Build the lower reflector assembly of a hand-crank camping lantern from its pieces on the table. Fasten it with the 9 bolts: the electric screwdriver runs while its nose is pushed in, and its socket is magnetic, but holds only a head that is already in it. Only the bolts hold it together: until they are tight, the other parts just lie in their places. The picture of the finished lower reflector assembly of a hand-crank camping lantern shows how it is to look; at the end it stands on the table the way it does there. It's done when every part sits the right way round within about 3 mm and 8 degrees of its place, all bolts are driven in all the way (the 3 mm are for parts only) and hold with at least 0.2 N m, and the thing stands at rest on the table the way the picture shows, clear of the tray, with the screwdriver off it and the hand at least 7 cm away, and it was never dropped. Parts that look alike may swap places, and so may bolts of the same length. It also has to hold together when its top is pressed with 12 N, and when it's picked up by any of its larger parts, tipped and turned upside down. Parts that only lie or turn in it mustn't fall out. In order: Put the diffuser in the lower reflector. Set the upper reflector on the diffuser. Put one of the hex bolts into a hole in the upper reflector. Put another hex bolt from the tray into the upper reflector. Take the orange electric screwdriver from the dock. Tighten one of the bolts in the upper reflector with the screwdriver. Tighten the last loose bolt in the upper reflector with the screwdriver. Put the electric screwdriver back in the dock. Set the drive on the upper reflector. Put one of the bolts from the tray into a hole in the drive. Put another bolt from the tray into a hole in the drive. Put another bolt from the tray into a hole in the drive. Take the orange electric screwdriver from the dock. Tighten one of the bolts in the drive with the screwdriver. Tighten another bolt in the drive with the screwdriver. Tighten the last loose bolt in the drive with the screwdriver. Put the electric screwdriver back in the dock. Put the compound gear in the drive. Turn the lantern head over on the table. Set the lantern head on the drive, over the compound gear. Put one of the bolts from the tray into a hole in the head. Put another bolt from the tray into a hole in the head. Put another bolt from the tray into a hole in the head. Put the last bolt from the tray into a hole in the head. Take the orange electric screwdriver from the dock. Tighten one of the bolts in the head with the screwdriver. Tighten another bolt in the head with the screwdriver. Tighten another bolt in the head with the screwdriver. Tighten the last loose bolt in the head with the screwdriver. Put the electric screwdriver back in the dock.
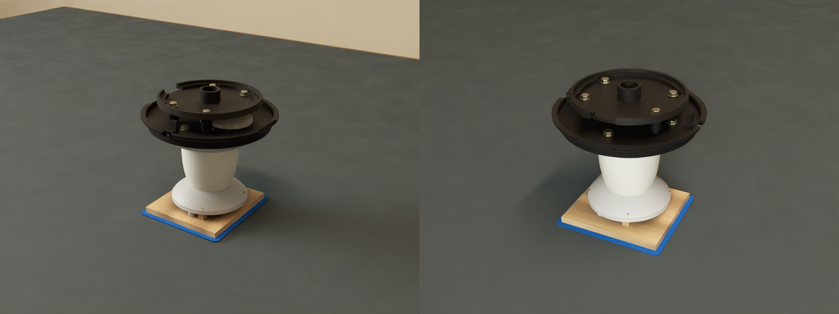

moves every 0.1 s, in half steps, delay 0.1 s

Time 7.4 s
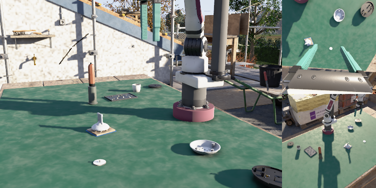C513 R508512468501600500536500407080

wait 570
R498498503500502500500
R491492513500508500500
R479486527500514500480
R465484547500522500500
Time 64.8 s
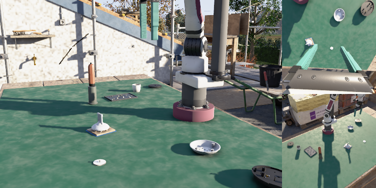C513 R506510471501600500530500405080

R455490566500528500500
R446500582502532501500
R442508591502532501500
R444512595502530501500
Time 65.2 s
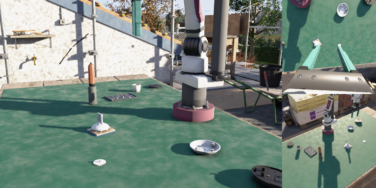C513 R495509487501600499509499400060

R449516596502528501500
R452520598503528499500
R455522600504526501500
R457522601503524502500
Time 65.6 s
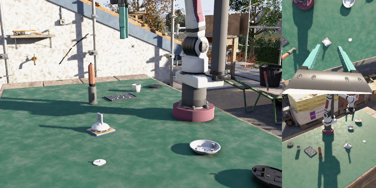C513 R485513507502600499489499401060

R460522604503524502500
R463524606504526501500
R466526605503524499500
R471528606502524501500
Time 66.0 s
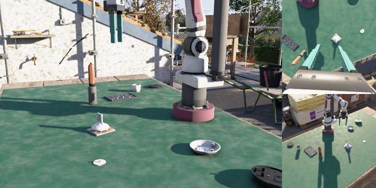C513 R477518529502600498471499404060

R475528607503524502500
R478526606504522501500
R480528607504522501500
R484528608504522501500
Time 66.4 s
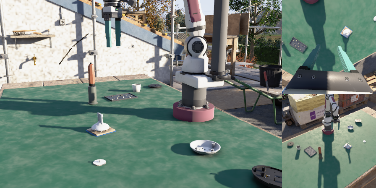C513 R472524552501600498455499411060

R488530609504522501500
R491530608504522501500
R492532606503524499500
R496534604502522501500
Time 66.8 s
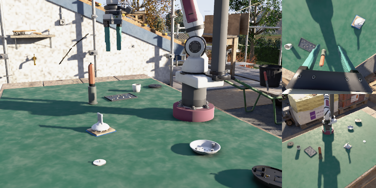C513 R470531574501600498441499419060

R501536605503522502500
R505536605504522501500
R507536607503522499500
R511538607503522499500
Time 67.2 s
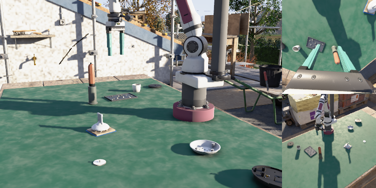C513 R471538596500600498429499430060

R515540605504522501500
R516542603504522501500
R519544603503522499500
R523544601503522499500
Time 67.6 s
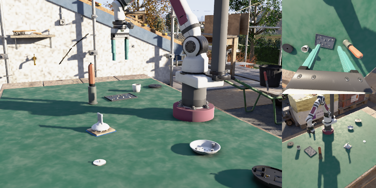C513 R475547618500600498418499442060

R527546599503522499500
R528548597504522501500
R529552595504522501500
R530558591503524499500
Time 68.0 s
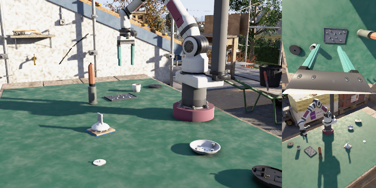C513 R481557638500600499410500456060

R533564586503524499500
R534568582503524499500
R532574573502522501500
R527576560503520502500
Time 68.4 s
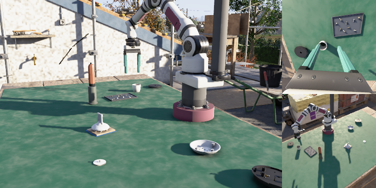C513 R488571655500600498404500473060

R520570541504516501500
R512558525503510499500
R505540513503506499500
R501520506
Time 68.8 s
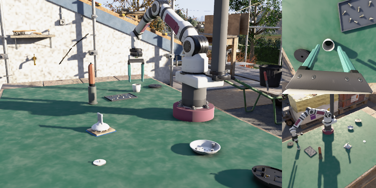C513 R491583661500600499402500481060

R500508500
hold
hold
hold
hold
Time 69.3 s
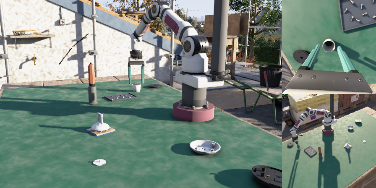C513 R491584661500600500402500481060

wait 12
R500502500
R500504500
R501508498
R503514499
R502516501
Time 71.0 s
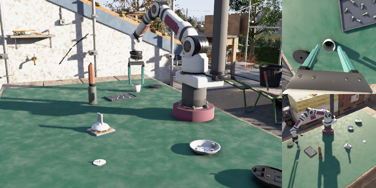C513 R491585661500600500402500481060

R500516500
R500514500
R500510500
hold
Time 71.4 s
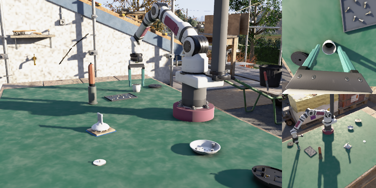C513 R492589661500600500402500481060

hold
R500500500500500500460
R500500500500500500460
R500500500500500500460
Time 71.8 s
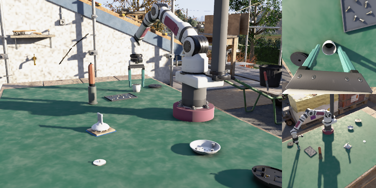C513 R491589661500600500402500481047

R500500500500500500460
R500500500500500500490
R500500500500500500490
R500500500500500500490
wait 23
R499494497
R499486494500498500500
R497472483500492500500
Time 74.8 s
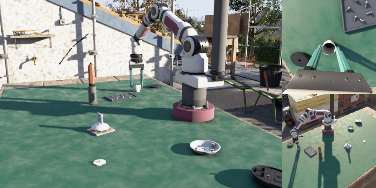C513 R491588661500600500402500481046

R493458468498486499500
R489450446498480499500
R488448426498476499500
R485452409498472499500
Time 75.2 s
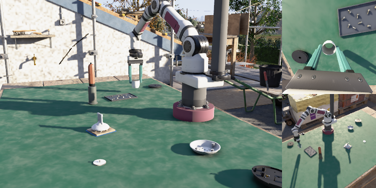C513 R490579652500600501405500470046

R483460401497472501500
R483468398496472499500
R484474397497472498500
R483478394497472498500
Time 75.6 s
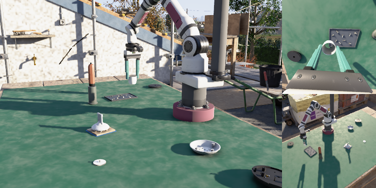C513 R486571632500600501413501451046

R482480393497472501500
R482482393497472501500
R482484393496474499500
R480486392496474499500
